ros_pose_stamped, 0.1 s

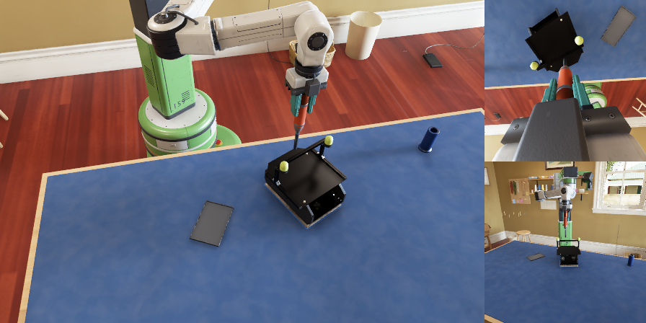R 797 -108 1122, -1 -1 -100, -39 -92 1, 30. Base. Camera 1287 -756 1819, -49 44 -75, 66 75 0
pose: {position: {x: 0.7967, y: -0.1076, z: 1.1220}, orientation: {x: 0.980, y: -0.199, z: -0.003, w: 0.005}}
gripper: {position: 0.0298}
base: {forward: 0.0000, left: 0.0000, turn_left: 0.000}

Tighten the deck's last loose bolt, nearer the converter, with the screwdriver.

pose: {position: {x: 0.7894, y: -0.0635, z: 1.1066}, orientation: {x: 0.980, y: -0.198, z: -0.004, w: 0.003}}
gripper: {position: 0.0001}
